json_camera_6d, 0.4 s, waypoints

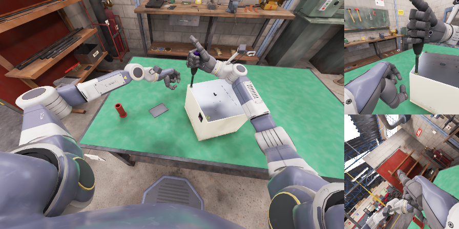R 49 -228 465, -92 25 -32, -36 -85 37, 0, tips 65 95 80, 22 34 63, 6 31 58, -11 27 52, -28 40 70. L 31 -158 620, 60 54 59, -46 84 -29, 6, tips 18 -32 106, 18 -62 108, 6 -43 74, -10 -40 66, -21 -39 59. Base. Camera 1383, 0 -58 -82
{"right": {"position": [0.049, -0.228, 0.465], "rotation": [0.181, -0.457, -0.871, -0.360, -0.855, 0.374], "gripper": 0.000, "thumb": [0.065, 0.095, 0.080], "index": [0.022, 0.034, 0.063], "middle": [0.006, 0.031, 0.058], "ring": [-0.011, 0.027, 0.052], "little": [-0.028, 0.040, 0.070]}, "left": {"position": [0.031, -0.158, 0.620], "rotation": [0.651, 0.097, -0.753, -0.465, 0.835, -0.294], "gripper": 0.006, "thumb": [0.018, -0.032, 0.106], "index": [0.018, -0.062, 0.108], "middle": [0.006, -0.043, 0.074], "ring": [-0.010, -0.040, 0.066], "little": [-0.021, -0.039, 0.059]}, "base": [0.000, 0.000, 0.000]}

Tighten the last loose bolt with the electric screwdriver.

{"right": {"position": [0.049, -0.226, 0.469], "rotation": [0.187, -0.465, -0.865, -0.356, -0.853, 0.381], "gripper": 0.000, "thumb": [0.065, 0.096, 0.079], "index": [0.022, 0.036, 0.061], "middle": [0.006, 0.033, 0.058], "ring": [-0.011, 0.029, 0.051], "little": [-0.028, 0.041, 0.068]}, "left": {"position": [0.031, -0.158, 0.621], "rotation": [0.651, 0.097, -0.753, -0.465, 0.835, -0.294], "gripper": 0.006, "thumb": [0.017, -0.032, 0.107], "index": [0.017, -0.062, 0.108], "middle": [0.006, -0.043, 0.074], "ring": [-0.010, -0.040, 0.066], "little": [-0.021, -0.039, 0.059]}, "base": [0.000, 0.000, 0.000]}
